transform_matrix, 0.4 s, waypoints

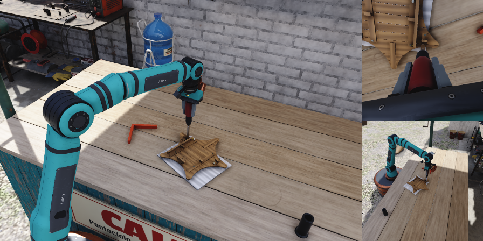R 765 -258 932, -2 -1 -100, 8 100 -1, 34. Base. Camera -267 -667 1732, 73 32 -61, 41 -91 2
matrix: -0.997 0.076 -0.020 0.765 0.076 0.997 -0.010 -0.258 0.019 -0.012 -1.000 0.932; gripper: 0.034
base: 0.000 0.000 0.000

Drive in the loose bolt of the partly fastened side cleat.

matrix: -0.997 0.076 -0.014 0.767 0.076 0.997 -0.003 -0.258 0.014 -0.004 -1.000 0.923; gripper: 0.024
